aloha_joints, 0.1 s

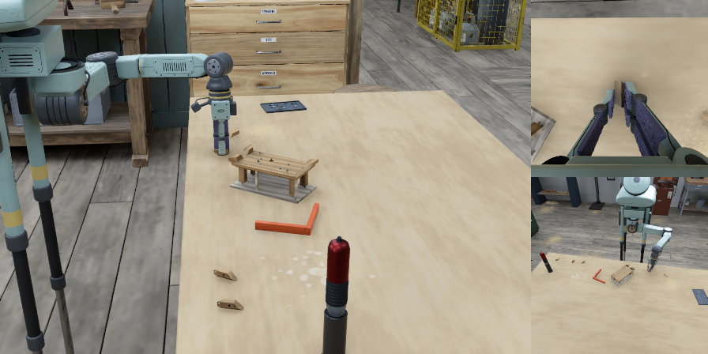R joints -87 88 85 111 84 92 154, 622 220 24, 1 -11 -99, -4 99 -11, 14. Torso joints 585. Base. Camera 620 -1646 760, 6 91 -41, 100 -7 0
[-1.526, 1.535, 1.483, 1.937, 1.473, 1.613, 2.689, 0.12, 0.585, 0.000, 0.000, 0.000]

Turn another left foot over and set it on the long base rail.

[-1.554, 1.478, 1.457, 1.865, 1.388, 1.612, 2.782, 0.11, 0.585, 0.000, 0.000, 0.000]
